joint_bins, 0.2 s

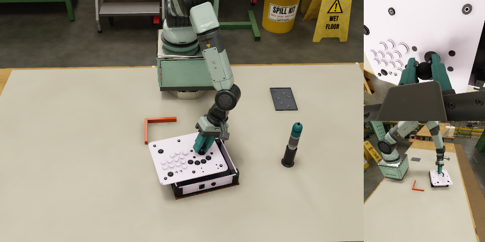R joints -5 49 16 105 -59 42 -136, 489 30 126, 14 -37 -92, -34 85 -40, 26. Camera 1419 -57 1168, -71 2 -70, 2 100 0

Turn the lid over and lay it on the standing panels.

123 129 129 128 129 130 133 1
